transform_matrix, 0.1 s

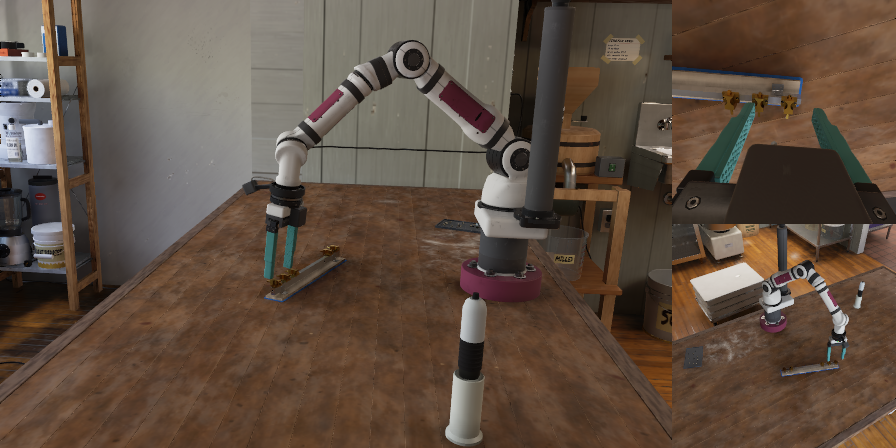R 466 124 64, 11 -4 -99, 35 94 0, 65. Camera 251 1308 470, 8 -96 -25, -100 -9 2
matrix: -0.929 0.353 0.109 0.466 0.350 0.936 -0.044 0.124 -0.118 -0.002 -0.993 0.064; gripper: 0.065

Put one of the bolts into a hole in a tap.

matrix: -0.904 0.416 0.101 0.446 0.412 0.910 -0.051 0.094 -0.113 -0.005 -0.994 0.075; gripper: 0.071
